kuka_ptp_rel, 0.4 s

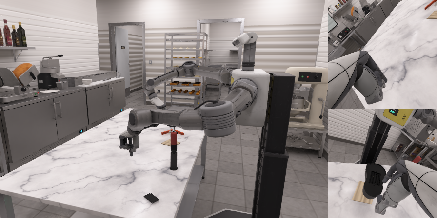R joints 90 47 -97 77 139 -87 -104, 601 -210 962, -10 -12 -99, -81 58 1, 22, tips 15 24 122, 17 77 124, 7 47 80, -11 44 71. L joints 23 87 -34 118 80 -43 4, 563 421 955, 0 0 -100, -82 57 0, 0, tips 22 -47 87, 19 -51 134, 7 -47 80, -11 -43 71. Torso joints 748. Base. Camera 130 1324 1424, 28 -93 -24, -96 -29 0

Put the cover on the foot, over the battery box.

R: PTP_REL {A1 0.97, A2 -2.26, A3 1.64, A4 -3.30, A5 0.48, A6 -2.34, A7 0.98}
L: PTP_REL {A1 0.00, A2 0.04, A3 0.01, A4 0.13, A5 -0.12, A6 -0.02, A7 0.17}
